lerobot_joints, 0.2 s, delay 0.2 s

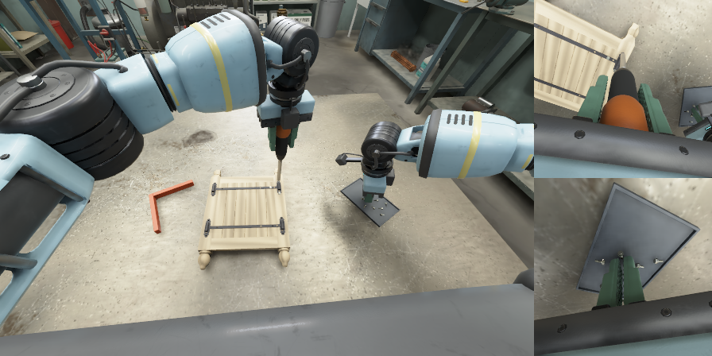R joints 122 50 -115 101 -97 81 -15, 482 -339 783, -10 -23 -97, 92 -39 0, 4. L joints 124 -6 -89 58 -86 93 73, 557 -75 950, 0 0 -100, 15 -99 0, 37. Torso joints 377. Base. Head -5 52. Camera 200 -7 1272, 61 -5 -79, -9 -100 0
{"right_j1.pos": 121.7, "right_j2.pos": 50.4, "right_j3.pos": -115.0, "right_j4.pos": 101.1, "right_j5.pos": -96.7, "right_j6.pos": 81.3, "right_j7.pos": -14.8, "right_grip.pos": 4, "left_j1.pos": 124.4, "left_j2.pos": -5.9, "left_j3.pos": -88.7, "left_j4.pos": 58.1, "left_j5.pos": -85.9, "left_j6.pos": 93.2, "left_j7.pos": 72.8, "left_grip.pos": 34, "t1.pos": 377.0, "forward.pos": 0.0, "left.pos": 0.0, "turn_left.pos": 0.0, "pan.pos": -5.0, "tilt.pos": 51.9}

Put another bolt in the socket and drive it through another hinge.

{"right_j1.pos": 121.4, "right_j2.pos": 49.7, "right_j3.pos": -114.8, "right_j4.pos": 100.8, "right_j5.pos": -96.7, "right_j6.pos": 81.2, "right_j7.pos": -14.4, "right_grip.pos": 8, "left_j1.pos": 124.2, "left_j2.pos": -5.7, "left_j3.pos": -88.8, "left_j4.pos": 58.6, "left_j5.pos": -85.9, "left_j6.pos": 93.1, "left_j7.pos": 73.1, "left_grip.pos": 0, "t1.pos": 377.1, "forward.pos": 0.0, "left.pos": 0.2, "turn_left.pos": 0.0, "pan.pos": -5.0, "tilt.pos": 51.9}
